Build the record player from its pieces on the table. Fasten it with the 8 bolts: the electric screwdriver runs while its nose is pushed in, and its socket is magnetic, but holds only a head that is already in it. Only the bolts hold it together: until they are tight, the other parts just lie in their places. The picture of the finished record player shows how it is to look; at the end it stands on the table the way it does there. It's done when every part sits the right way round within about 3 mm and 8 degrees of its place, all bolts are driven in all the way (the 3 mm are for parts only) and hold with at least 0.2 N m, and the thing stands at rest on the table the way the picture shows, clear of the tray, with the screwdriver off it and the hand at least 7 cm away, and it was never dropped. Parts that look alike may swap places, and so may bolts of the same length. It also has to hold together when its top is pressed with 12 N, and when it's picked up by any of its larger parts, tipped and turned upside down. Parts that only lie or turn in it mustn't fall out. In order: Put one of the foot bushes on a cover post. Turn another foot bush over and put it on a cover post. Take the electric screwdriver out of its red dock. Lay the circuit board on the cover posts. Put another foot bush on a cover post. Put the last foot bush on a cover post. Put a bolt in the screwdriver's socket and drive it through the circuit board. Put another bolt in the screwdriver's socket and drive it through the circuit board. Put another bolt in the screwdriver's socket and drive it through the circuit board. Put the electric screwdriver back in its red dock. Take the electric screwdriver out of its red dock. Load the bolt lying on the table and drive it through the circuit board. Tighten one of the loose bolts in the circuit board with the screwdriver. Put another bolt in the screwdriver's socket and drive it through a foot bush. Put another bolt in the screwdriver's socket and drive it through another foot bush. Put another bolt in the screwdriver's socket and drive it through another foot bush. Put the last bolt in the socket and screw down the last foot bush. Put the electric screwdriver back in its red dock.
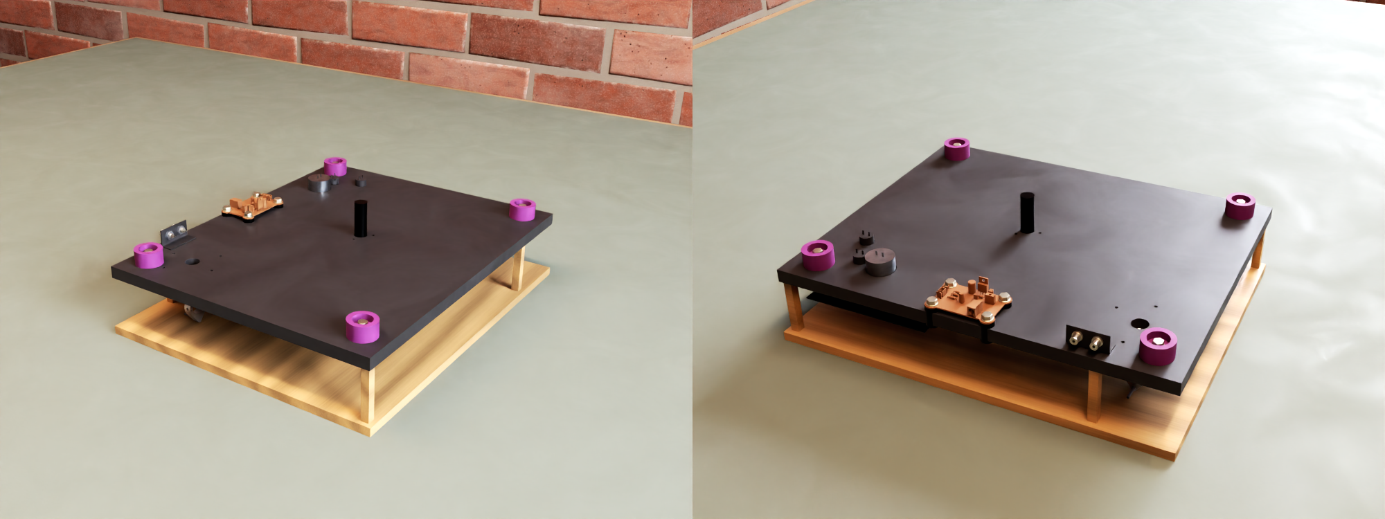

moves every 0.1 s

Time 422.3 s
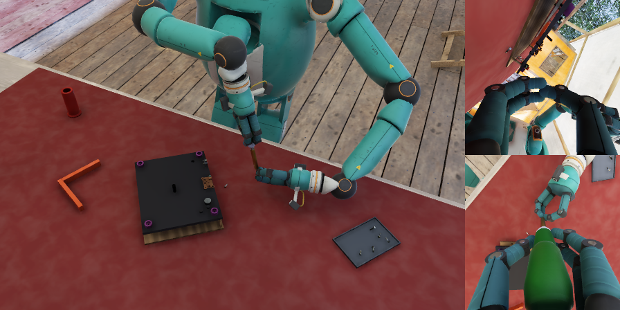C545 R510675439519598494536488408017t500483645i512521646m488513646e448625497 L516707437402500521488420442000t500504629i512497630m488497630e615666472

hold
hold
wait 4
R501499500
R502499500
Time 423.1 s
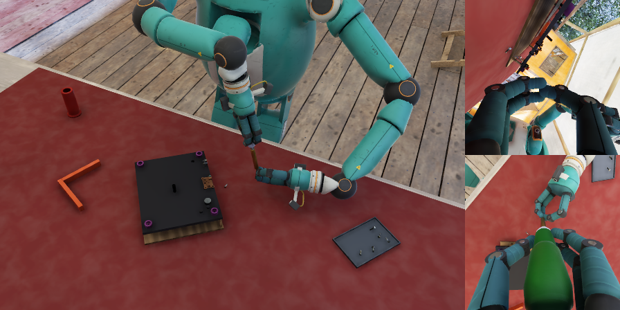C545 R510675439519598494536488408017t500483645i512521646m488513646e448625497 L516707437402500521488420442000t500504629i512497630m488497630e615666472

R503499499500500501500
R506498498502501504500
R509498497503500508500
R511498496503496510500
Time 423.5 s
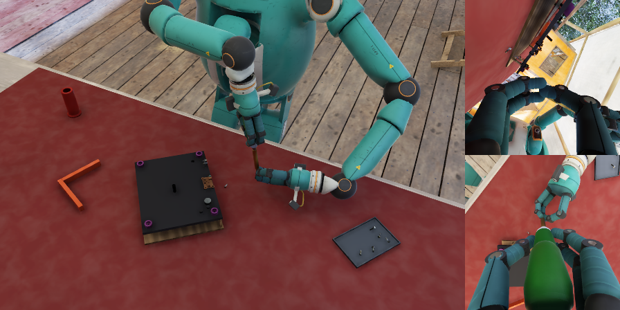C545 R512675438512599497537492407017t500483645i512521646m488513646e456623496 L516707437402500521488420442000t500504628i512497630m488497630e615666472

R510498496502489509500
R508499496501476507500
R506499497501464505500
R504499498500456502500
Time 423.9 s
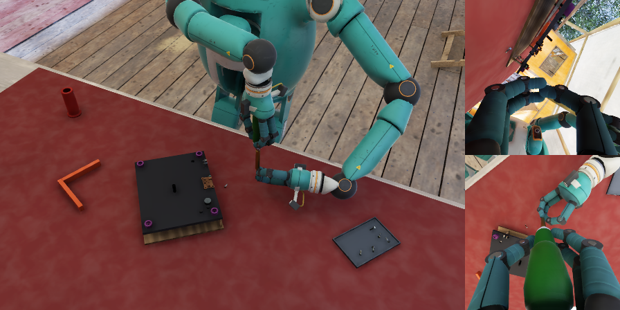C545 R516674437501600501566500425017t500483645i512521646m488513646e472620497 L516707437402500521488420442000t500504628i512497630m488497630e615666472

R502500498499451499500
R500500498499450498500
R501500499500450498500e503498500
R502500499500450498500
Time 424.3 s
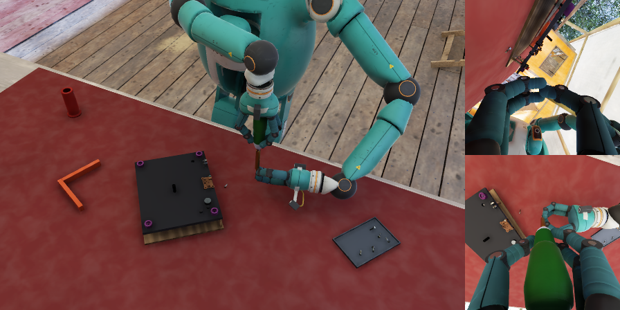C545 R516675436502600502600498491017t500483645i512521646m488513646e473620497 L516707437402500521488420442000t500504628i512497630m488497630e615666472

R503499499499450498500
R502499499499450498500
R501500500500455498500
R501500500500478499500
